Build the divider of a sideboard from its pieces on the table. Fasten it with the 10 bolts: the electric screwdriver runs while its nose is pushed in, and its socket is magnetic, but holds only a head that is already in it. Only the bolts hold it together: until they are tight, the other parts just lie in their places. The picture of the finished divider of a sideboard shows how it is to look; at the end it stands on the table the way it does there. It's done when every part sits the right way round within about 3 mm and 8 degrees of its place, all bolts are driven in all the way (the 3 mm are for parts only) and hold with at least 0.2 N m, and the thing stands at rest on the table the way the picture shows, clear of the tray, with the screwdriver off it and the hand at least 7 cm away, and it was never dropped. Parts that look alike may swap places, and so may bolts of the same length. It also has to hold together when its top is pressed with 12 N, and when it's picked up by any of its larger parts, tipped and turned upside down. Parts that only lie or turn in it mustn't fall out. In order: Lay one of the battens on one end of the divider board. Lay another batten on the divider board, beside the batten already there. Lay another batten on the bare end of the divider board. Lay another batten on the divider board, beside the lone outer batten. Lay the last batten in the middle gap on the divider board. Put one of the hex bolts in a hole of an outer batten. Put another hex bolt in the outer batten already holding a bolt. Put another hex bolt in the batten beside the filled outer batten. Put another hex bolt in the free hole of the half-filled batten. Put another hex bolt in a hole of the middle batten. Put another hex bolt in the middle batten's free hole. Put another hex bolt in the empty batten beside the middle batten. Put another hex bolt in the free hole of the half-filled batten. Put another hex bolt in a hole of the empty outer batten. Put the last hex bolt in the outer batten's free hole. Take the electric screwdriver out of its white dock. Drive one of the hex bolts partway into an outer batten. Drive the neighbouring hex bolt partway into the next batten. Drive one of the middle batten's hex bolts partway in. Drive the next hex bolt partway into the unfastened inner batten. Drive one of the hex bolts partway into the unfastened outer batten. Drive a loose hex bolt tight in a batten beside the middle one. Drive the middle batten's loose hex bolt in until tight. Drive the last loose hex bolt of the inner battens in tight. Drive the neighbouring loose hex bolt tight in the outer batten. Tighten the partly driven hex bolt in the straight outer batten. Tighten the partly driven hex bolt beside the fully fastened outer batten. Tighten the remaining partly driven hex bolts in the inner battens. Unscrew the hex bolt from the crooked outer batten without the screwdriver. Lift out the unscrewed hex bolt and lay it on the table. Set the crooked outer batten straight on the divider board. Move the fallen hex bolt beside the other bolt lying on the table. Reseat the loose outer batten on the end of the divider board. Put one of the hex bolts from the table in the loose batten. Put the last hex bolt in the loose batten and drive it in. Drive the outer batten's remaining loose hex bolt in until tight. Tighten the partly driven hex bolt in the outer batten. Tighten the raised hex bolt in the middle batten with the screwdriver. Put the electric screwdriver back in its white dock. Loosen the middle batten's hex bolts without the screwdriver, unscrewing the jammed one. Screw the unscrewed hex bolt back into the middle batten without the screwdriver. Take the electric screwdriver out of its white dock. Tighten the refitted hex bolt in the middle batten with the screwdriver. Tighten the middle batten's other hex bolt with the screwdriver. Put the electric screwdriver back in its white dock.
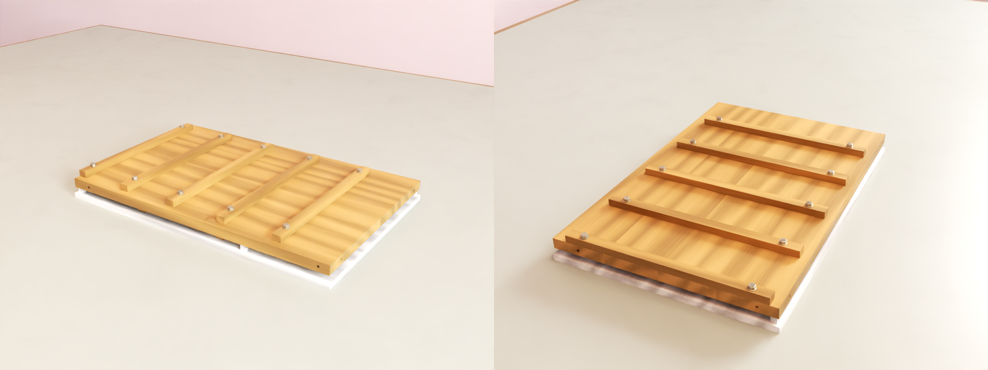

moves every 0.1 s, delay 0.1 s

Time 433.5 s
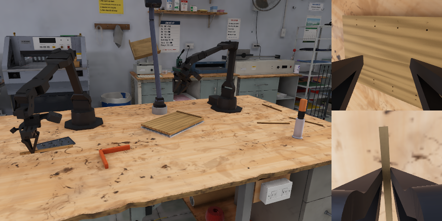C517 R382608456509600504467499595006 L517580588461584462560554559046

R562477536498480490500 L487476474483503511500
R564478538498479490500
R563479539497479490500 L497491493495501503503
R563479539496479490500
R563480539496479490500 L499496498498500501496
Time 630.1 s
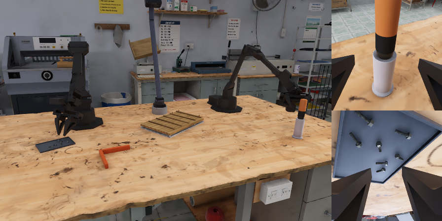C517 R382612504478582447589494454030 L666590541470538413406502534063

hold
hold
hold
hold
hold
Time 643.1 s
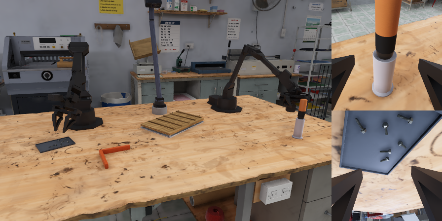C517 R381607503475584452586496448049 L666590541470538413406502534063

R482477483507535495508
R486481486505528496500
R491485489504520497500
hold
R498493494
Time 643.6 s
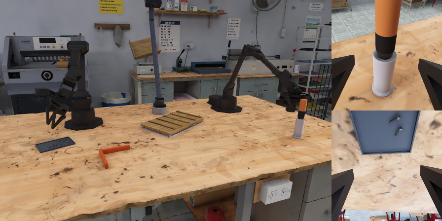C517 R375599498464590474556498417066 L666590541470538413406502534063

hold
hold
R499495496
hold
hold
R499495496498501500500
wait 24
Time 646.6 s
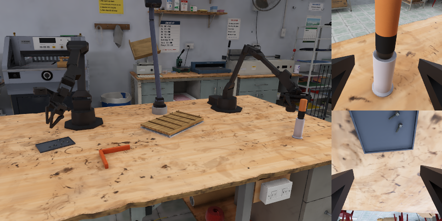C517 R375599498464590476554499416066 L666590541470538413406502534063

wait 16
R499496497499502500500
R500497497499505499496
R501499499499514496500
R503501501499525493495
R504503503500536491500
R504505505501543490495
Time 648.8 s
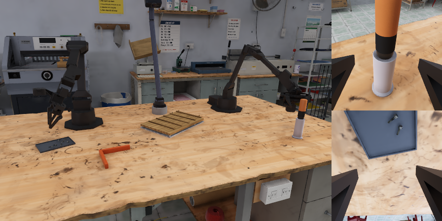C517 R376600499464592484532496405057 L666590541470538413406502534063

R504506506502547491500
R504506506503549492496
R504506505504550494500
R505506505505550496495
R505506505507550497500
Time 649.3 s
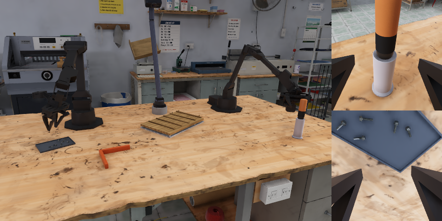C517 R377604503471595509470500404044 L666590541470538413406502534063

R505506505508550499496
R505505505509550500500
R505505504511550502495
R505505504513549503500
R505505504515549504497
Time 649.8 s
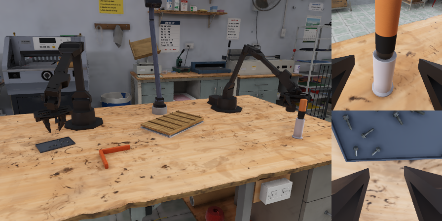C517 R380608506488592537415509449034 L666590541470538413406502534063

R505504503516546505500
R504503502517544506500
R503502501514534505500
R502500499509523503500
R501499498505512501500
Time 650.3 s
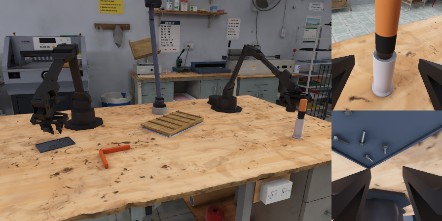C517 R381610509511580559401505511031 L666590541470538413406502534063

R501498497502505500503
R500498497500502500500
hold
R499497496499501500496
hold
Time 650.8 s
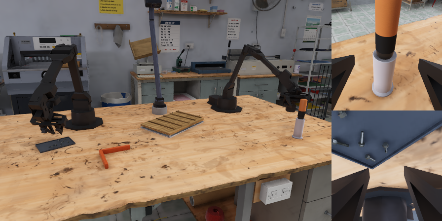C517 R382611509513579560401505515034 L666590541470538413406502534063

hold
hold
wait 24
R499497497499501500493
R499501498499500500500
R499506500499499500486
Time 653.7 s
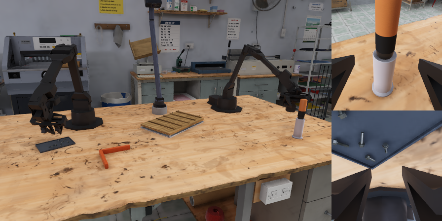C517 R382611509513579560401505515028 L666590541470538413406502534063

R499513501
R499518501
R500518500499499501500
R500516500
R500512500
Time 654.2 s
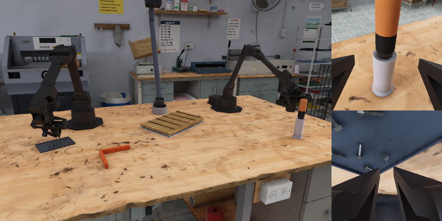C517 R381615509513579560401505515014 L666590541470538413406502534063

R500508500
R500504498
R500500497498500500500
R500499496
R500498496498500500486
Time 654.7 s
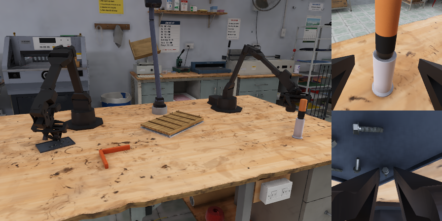C517 R381619509512579560401505514014 L666590541470538413406502534063

hold
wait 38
R500495496498500500500
R499491495497500500500
R500484495496500500500
R501475494496499501500
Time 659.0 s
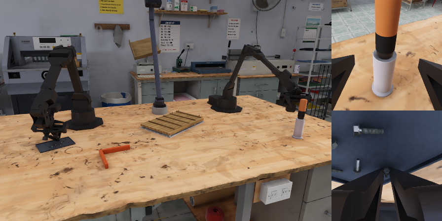C517 R381619509512579559401505514006 L666590541470538413406502534063

R506470488493496501500
R517471478490491503500
R529476468485486504500
R543481461482482504500
R552486459481480503500
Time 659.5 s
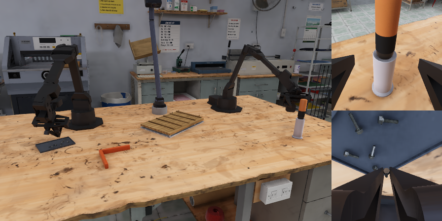C517 R385612505507583555400503507006 L666590541470538413406502534063

R557491461481479502500
R561494465482480501500
R563495469482480500500
R566495473483481499500
R567494478483482498500
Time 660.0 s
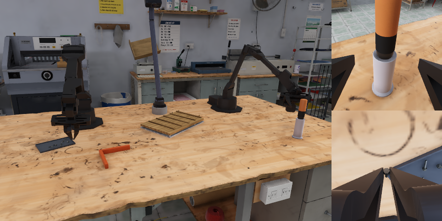C517 R407610492492593536402499479006 L666590541470538413406502534063

R569493482484482498500
R570492487484483497500
R571492491485483496500
R572492496485483495500
R571492500486484494500
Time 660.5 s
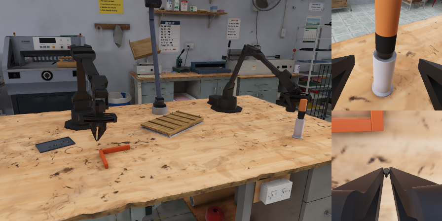C517 R434609487488598514410495456006 L666590541470538413406502534063

R572491505487484493500
R572490509488484492500
R571490513488485492500
R570490517488485492500
R570490521489486491500
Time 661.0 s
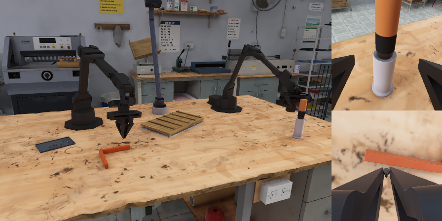C517 R460608491494600497422494438006 L666590541470538413406502534063

R568490524490485491500
R567491527490486490500
R565491530491486490500
R564490534491486489500
R563489537492486489500
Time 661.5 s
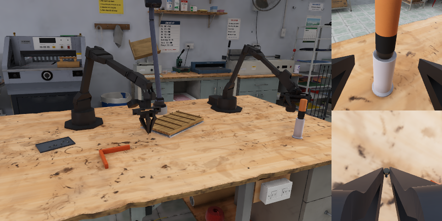C517 R488607503507598484436493424006 L666590541470538413406502534063

R560489540493487489500
R558488542494487489500
R556488545494487488500
R554487548494487488500
R552487551495487488500
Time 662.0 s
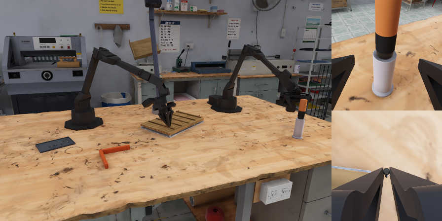C517 R508606519521596480449494415006 L666590541470538413406502534063

R551487554496487488500
R549487555496487488500
R546487557497488487500
R544486560498488487500
R541486562498488487500
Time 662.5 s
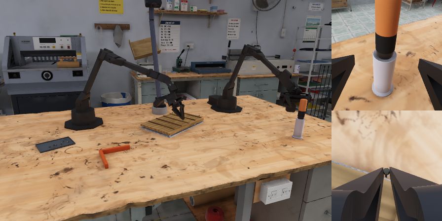C517 R525605540537591481463495407006 L666590541470538413406502534063

R538486563499488487500
R534488560499488488500
R529491554500488489500
R522496541500489491500
R514503523500490494500
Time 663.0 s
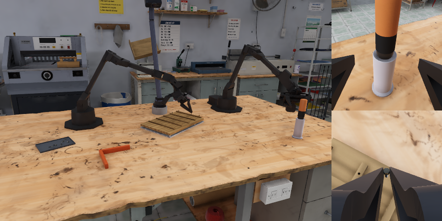C517 R538604565551585487479498402006 L666590541470538413406502534063

R508506509500492496500
R504505501
R502503498501498498500
hold
hold
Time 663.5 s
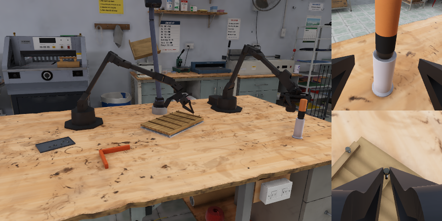C517 R541607571555583493489499401006 L666590541470538413406502534063

hold
hold
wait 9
R502497499501499498500
R503500499502498498500
R503503498503497498500
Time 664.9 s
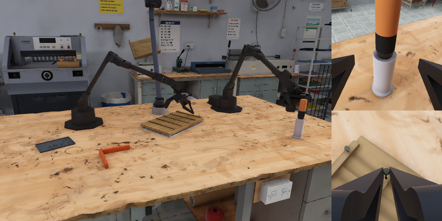C517 R541608571555583494490499401006 L666590541470538413406502534063

R502505497504497498500
R502505497503498498500
R502504498502498498500
R502502499
R503500499
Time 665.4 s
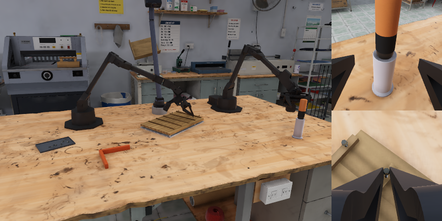C517 R541612571556583499494503400006 L666590541470538413406502534063

R505496499500500497500
R506493498500500497500
R506493498
R506493499
hold
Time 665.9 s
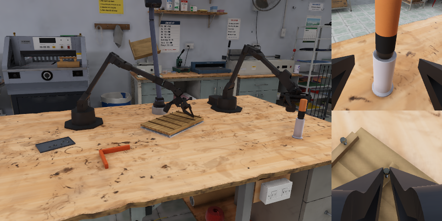C517 R541613571556583500495503400006 L666590541470538413406502534063

hold
hold
hold
hold
hold
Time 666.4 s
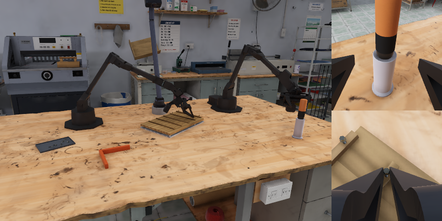C517 R541613571556583500495503400006 L666590541470538413406502534063

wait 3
R507491498500500497514
R507491498500500497508
hold
R506489498
hold
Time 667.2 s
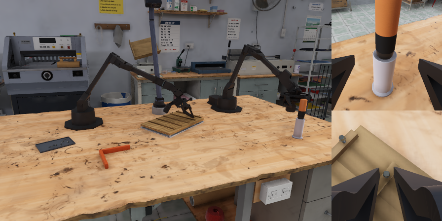C517 R541614571556583500495503400014 L666590541470538413406502534063

R505484498
R502477499500500496500
R498468500
R494458502500500496506
R490448498500500496500
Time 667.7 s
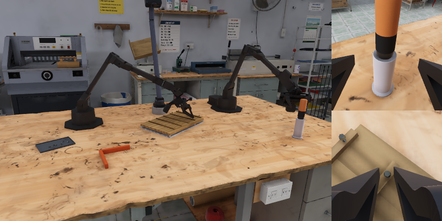C517 R540613571556583500495503400014 L666590541470538413406502534063

R486442491500501497506
R481448477498502499500
R477460458497505502500
R473472443496507505500
R470482435496508507500
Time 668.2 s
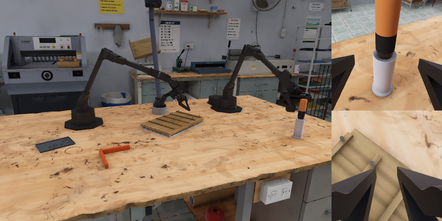C517 R532601562552586496492500400021 L666590541470538413406502534063

R467485434496509507504
R464486436496509507500
R462486440497509507500
R460487442497508508500
R457488444498508508500
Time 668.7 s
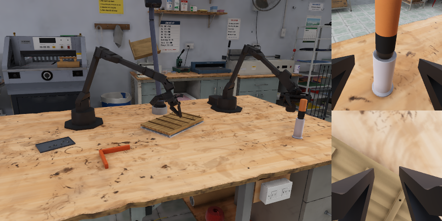C517 R519602539539591488482495402025 L666590541470538413406502534063

R455488446498508508500
R452488449499509509500
R450488451499509509500
R448489454500509509500
R447490456500509509500
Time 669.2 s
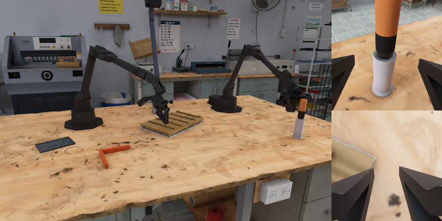C517 R501604518522596484471491405025 L666590541470538413406502534063

R444491458501510509500
R441491461502510509504
R439491465502510510500
R437491468503510510500
R436491473503510510500
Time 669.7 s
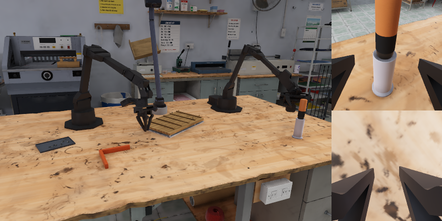C517 R478606503503599487461489409025 L666590541470538413406502534063

R434492476504510510505
R433493479505511510505
R432494482506511510500
R432494486507512509500
R431493491507512509500
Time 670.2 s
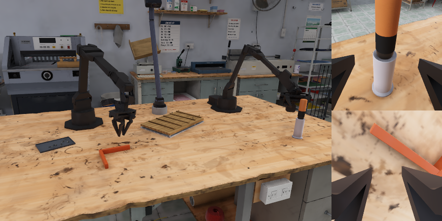C517 R451608494485599497449490414030 L666590541470538413406502534063

R430493496508512509500
R429494500509512510503
R430496506511512509500
R430497511512513509497
R432499517514513509500
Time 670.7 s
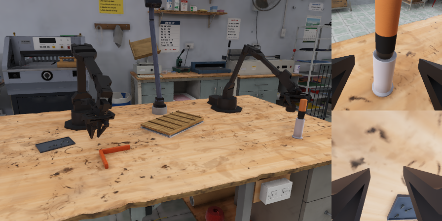C517 R423610494472595516437494423032 L666590541470538413406502534063

R433502522516513509500
R437503526517512508500
R442503529517512507500
R454502526514510506500
R469501519510507504500
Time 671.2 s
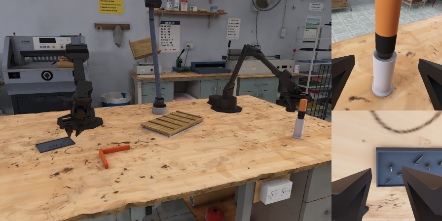C517 R398612503467585542424503435030 L666590541470538413406502534063

R483500511506504502500
R492499506
hold
hold
hold
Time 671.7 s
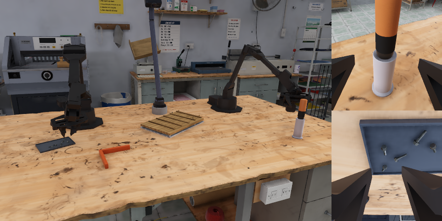C517 R392612507467581549421505439030 L666590541470538413406502534063

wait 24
R499499500500500500493
R499503500
R500508499499500500484
R500513499
R500516499499500501500
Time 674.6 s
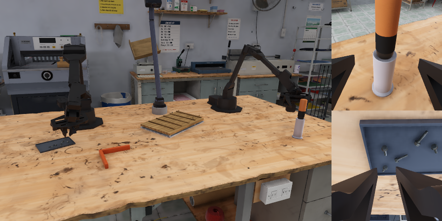C517 R392613507467581549421505439012 L666590541470538413406502534063

R500516500
R500513500
R500509500
R500506499
R501502498498500500500
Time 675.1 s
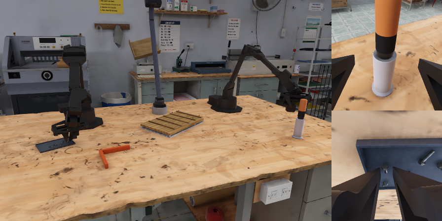C517 R392619507467581549421505439012 L666590541470538413406502534063

R501499497498500499500
R501498497498500499500
R501498497498500499488
hold
hold
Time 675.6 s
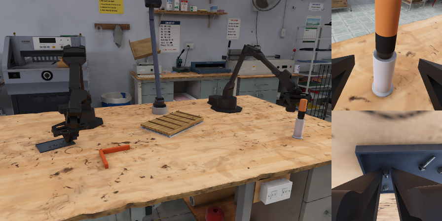C517 R392620506467581549421505439006 L666590541470538413406502534063

R501497498
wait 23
R501493496
R502487495497500499500
R504479494496499499500
R508470492494498499500
R519469488490494500500
R533472484484490500500
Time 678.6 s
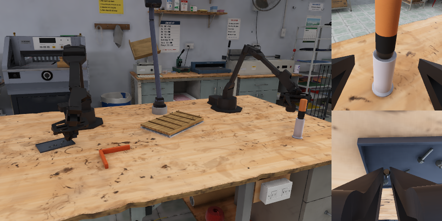C517 R393616506467582547421504439006 L666590541470538413406502534063

R549478482479486500500
R561482482476484499500
R569485485475483497500
R572487490475483495500
R572488497476484493500
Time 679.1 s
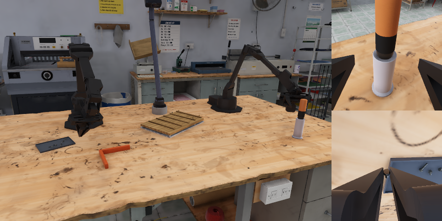C517 R413611502460589520434487426006 L666590541470538413406502534063

R571488503477485492500
R571487509479485490500
R570487514481486488500
R569486518482486486500
R568486522483487485500
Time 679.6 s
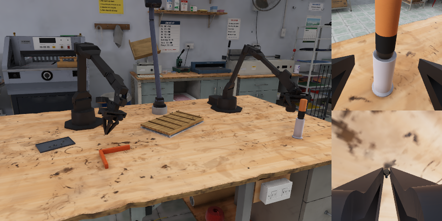C517 R437610505466594491446473420006 L666590541470538413406502534063

R566485527485487484500
R564486532487487483500
R562485536489487482500
R560485540490488481500
R557484544492488481500
